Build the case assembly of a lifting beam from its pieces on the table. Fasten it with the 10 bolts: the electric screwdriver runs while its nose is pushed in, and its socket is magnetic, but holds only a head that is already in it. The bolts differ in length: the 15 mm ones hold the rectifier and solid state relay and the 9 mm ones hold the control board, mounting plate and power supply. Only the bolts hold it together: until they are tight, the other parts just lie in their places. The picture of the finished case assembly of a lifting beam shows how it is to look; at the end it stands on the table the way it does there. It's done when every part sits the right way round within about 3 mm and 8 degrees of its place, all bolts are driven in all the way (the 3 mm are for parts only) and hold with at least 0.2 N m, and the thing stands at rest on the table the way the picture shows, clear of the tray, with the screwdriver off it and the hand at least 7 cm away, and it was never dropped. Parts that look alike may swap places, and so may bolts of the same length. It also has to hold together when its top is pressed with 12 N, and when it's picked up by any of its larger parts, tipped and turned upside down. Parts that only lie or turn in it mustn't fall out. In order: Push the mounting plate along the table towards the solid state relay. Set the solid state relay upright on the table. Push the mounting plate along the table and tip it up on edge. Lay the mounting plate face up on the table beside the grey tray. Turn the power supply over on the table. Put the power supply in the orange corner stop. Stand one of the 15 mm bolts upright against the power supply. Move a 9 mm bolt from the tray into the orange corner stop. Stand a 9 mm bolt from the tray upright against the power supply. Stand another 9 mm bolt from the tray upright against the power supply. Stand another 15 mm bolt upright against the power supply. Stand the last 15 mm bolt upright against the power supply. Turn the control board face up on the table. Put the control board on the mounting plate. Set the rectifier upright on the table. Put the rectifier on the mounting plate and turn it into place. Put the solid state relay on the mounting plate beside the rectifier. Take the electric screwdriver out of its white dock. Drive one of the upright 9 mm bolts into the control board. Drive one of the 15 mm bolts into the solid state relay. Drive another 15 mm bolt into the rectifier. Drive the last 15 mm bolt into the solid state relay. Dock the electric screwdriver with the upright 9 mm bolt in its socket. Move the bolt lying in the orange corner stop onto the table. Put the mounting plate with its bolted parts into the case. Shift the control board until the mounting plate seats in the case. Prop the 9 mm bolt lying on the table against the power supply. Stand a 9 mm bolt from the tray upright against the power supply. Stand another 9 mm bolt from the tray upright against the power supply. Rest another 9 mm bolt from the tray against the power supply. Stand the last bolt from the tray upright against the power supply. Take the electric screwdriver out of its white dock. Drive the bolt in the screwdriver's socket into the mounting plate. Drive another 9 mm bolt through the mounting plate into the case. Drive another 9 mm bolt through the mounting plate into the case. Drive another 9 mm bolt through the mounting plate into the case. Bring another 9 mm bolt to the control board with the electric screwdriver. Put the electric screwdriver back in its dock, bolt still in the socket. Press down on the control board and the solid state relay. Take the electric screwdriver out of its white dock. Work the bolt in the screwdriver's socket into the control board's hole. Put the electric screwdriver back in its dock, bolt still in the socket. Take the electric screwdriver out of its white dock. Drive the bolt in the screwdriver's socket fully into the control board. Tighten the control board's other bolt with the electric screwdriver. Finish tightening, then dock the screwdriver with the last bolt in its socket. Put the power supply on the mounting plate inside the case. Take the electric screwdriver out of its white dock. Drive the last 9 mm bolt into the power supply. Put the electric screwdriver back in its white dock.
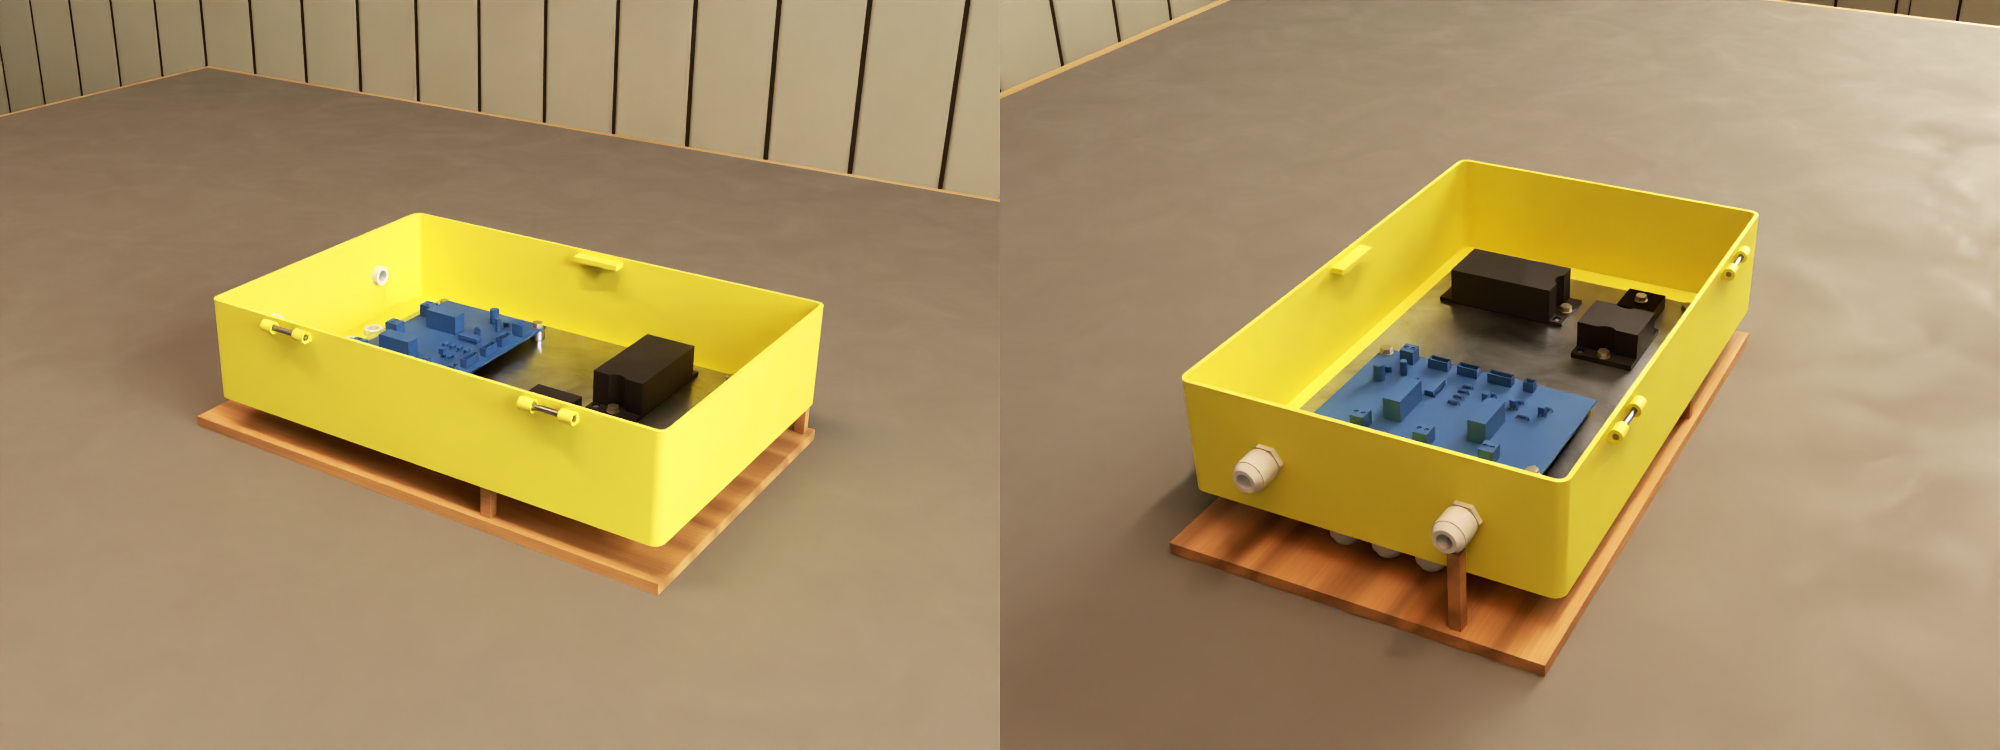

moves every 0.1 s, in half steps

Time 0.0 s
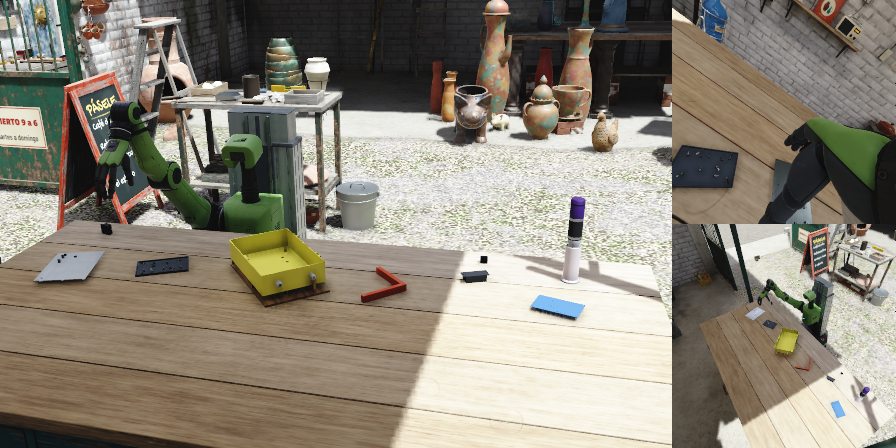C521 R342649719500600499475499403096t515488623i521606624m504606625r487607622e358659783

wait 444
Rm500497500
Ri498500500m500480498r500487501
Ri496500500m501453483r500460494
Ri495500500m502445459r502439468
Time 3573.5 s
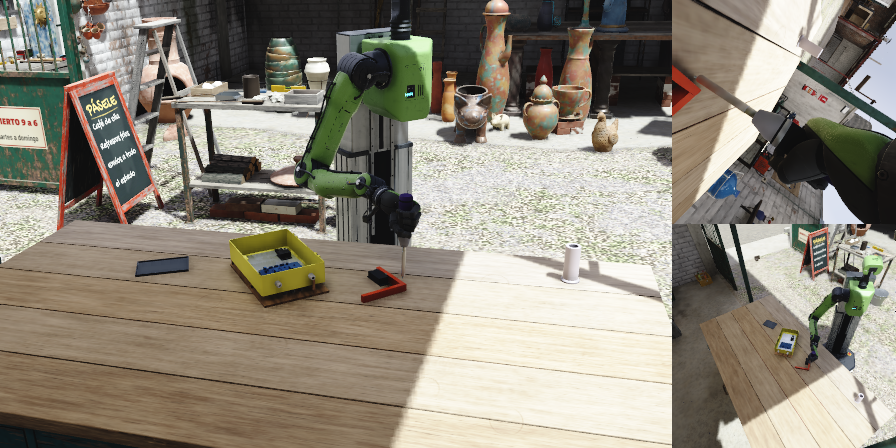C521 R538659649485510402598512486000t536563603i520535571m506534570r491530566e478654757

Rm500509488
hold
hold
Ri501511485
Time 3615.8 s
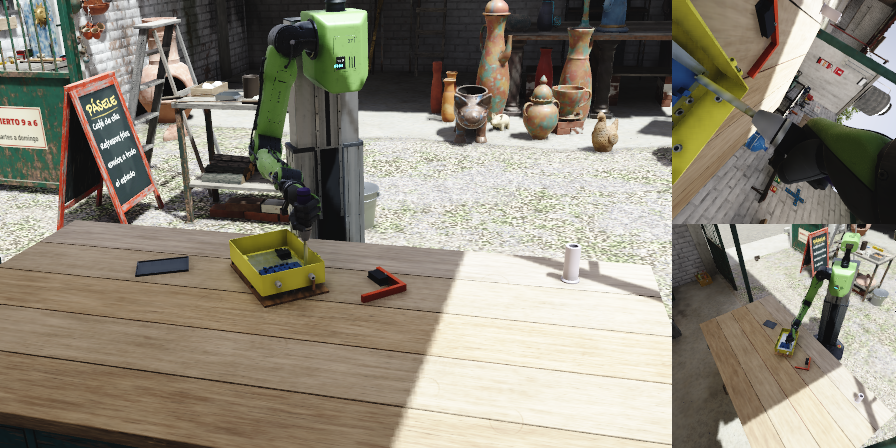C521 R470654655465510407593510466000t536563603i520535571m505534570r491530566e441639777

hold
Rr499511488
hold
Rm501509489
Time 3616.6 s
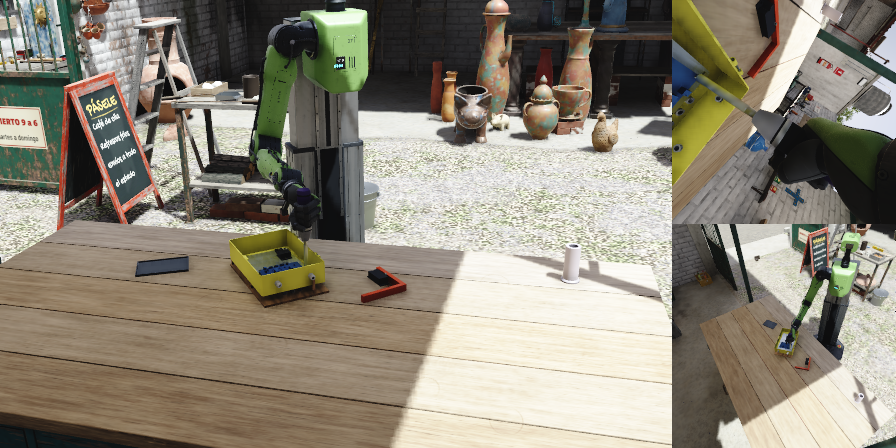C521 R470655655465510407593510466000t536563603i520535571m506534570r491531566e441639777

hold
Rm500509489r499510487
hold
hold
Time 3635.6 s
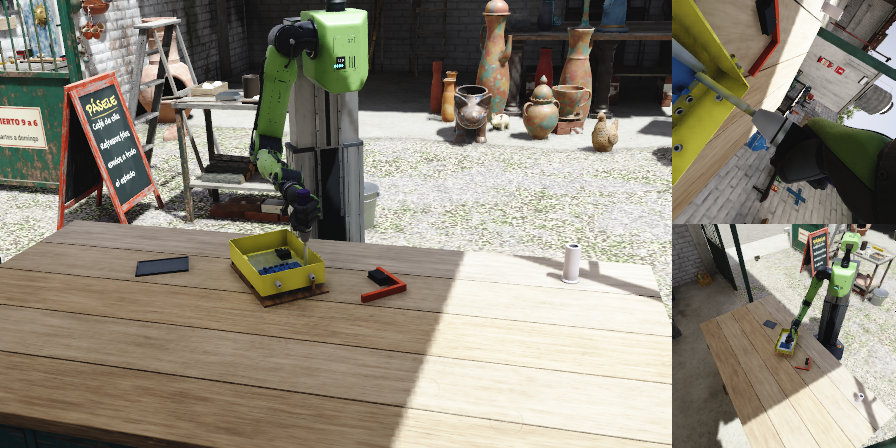C521 R469655654464511407593510465000t535565602i520536571m506534570r491530566e442639776

hold
hold
Rm500509489
hold
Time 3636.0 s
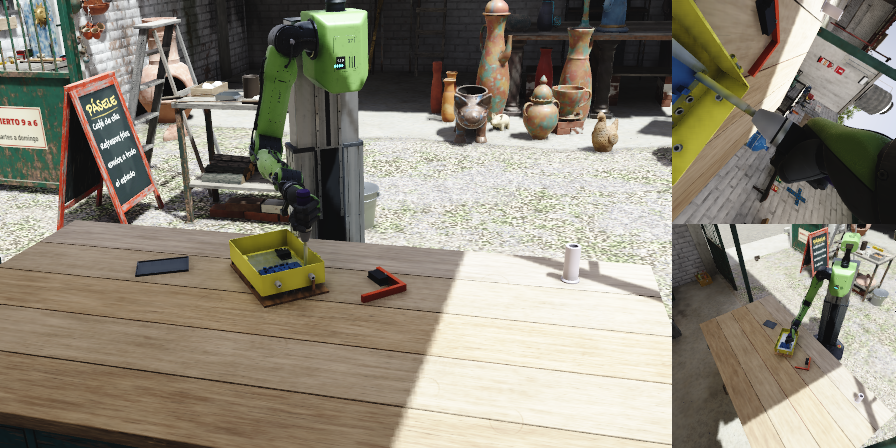C521 R469655654464511407593510465000t535565602i520536571m506534570r491530566e442639776

hold
hold
hold
Rm500509488
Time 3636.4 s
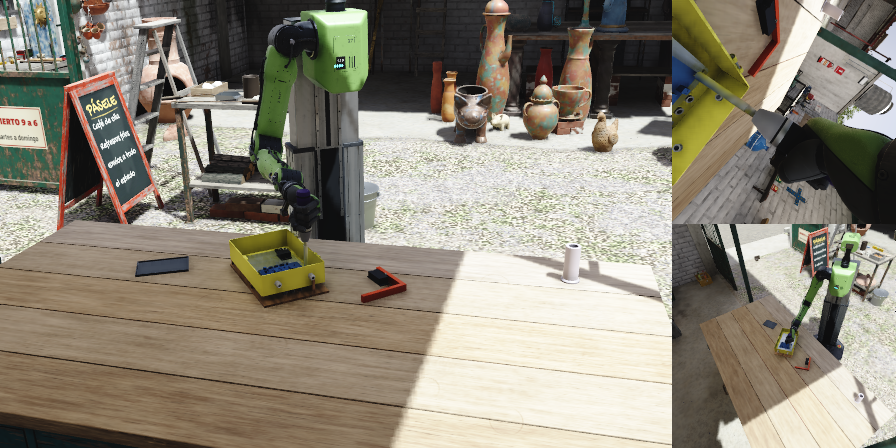C521 R469655654464511407593510465000t535565602i520536571m506535570r491530565e442639776

hold
Rt498508495r499511488
hold
Ri503510484
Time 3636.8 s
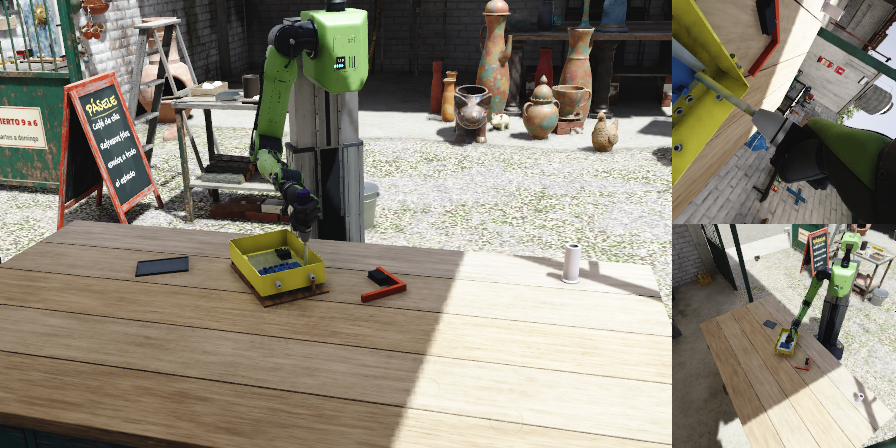C521 R469655654464511407593510465000t535565602i520536571m506535570r491530565e442639776

hold
hold
Rt498505497
Rt499502499
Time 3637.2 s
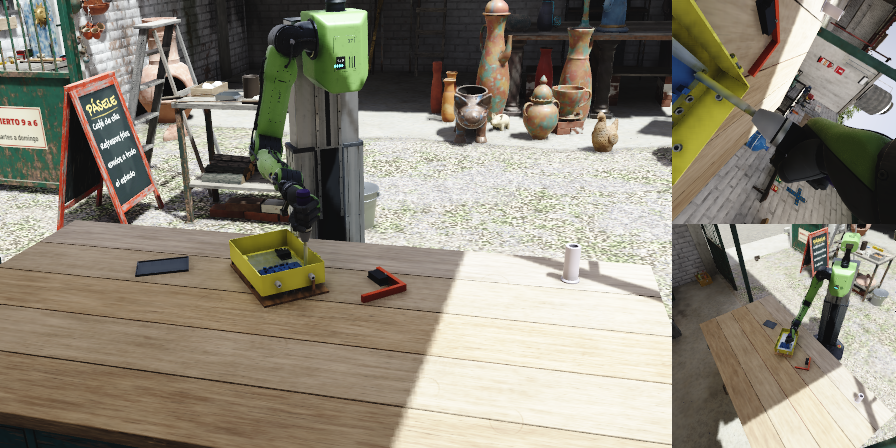C521 R469655654464511407593510465000t535565602i520536571m506535570r491530565e442639776

Rt499501500r499511489
hold
hold
Ri502510484
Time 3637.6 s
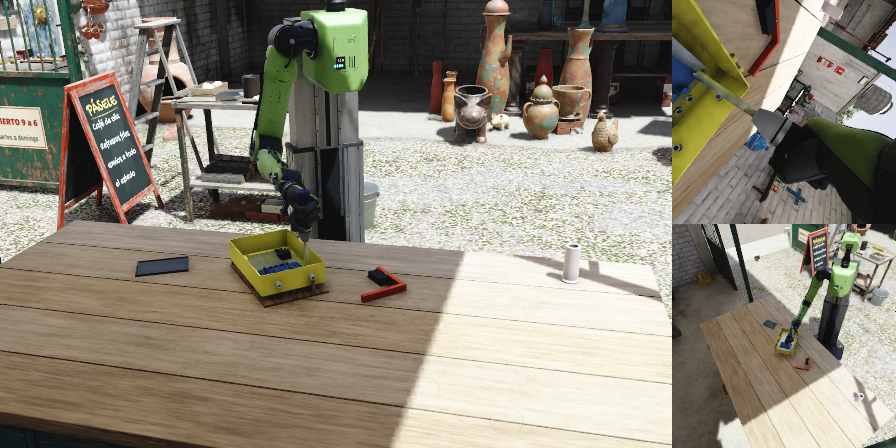C521 R469655654464511407593510465000t536563603i520536571m506535570r491530565e442639776

hold
hold
R500498500
R499498498i501510484
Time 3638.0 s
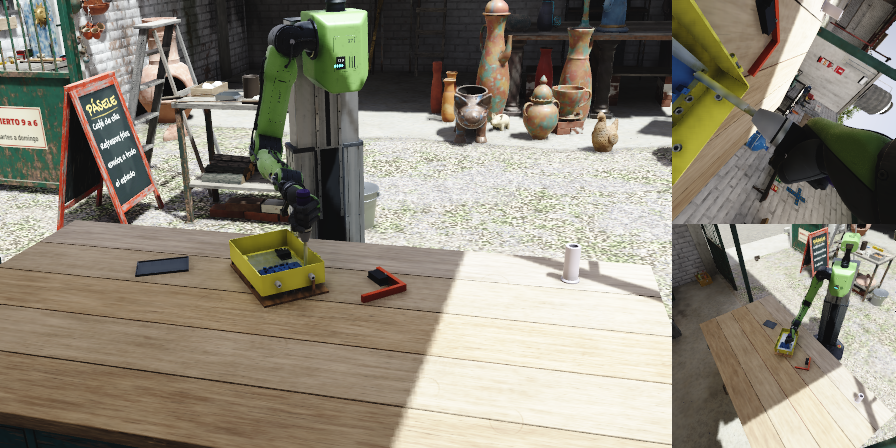C521 R469655654464511407593510465000t536563603i520536571m506535570r491530565e442639776

R498500496
Rm499508487
R499498498t498503498r499511489
Rt498504497
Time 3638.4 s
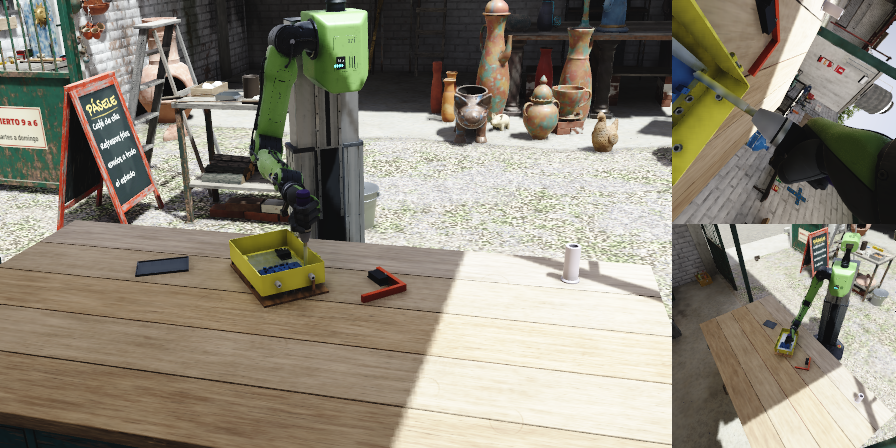C521 R469655653464511407593510465000t535563603i520536571m505534570r491530565e442639775

hold
R499498498t498504497
Rt498505498
Rt498505498
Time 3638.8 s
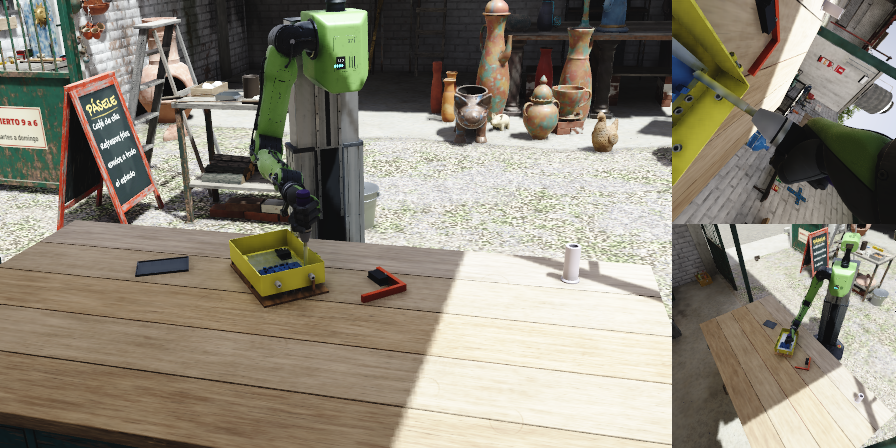C521 R469655653464511407593510465000t535564602i520536571m505534570r491530565e442639775

hold
Rt498505497
Rt498506496
hold
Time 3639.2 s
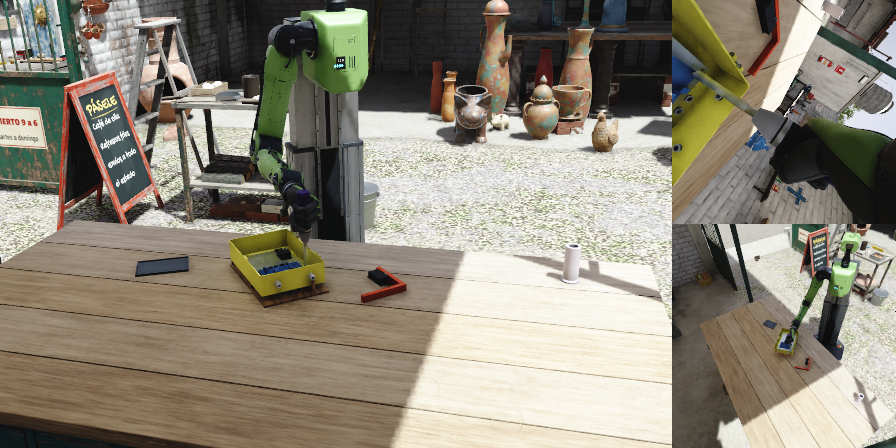C521 R469655653464511407593510465000t535564603i519536571m505534570r491530565e442639775

Rm500509487
Rt498506496
hold
Rt497507496i502509484
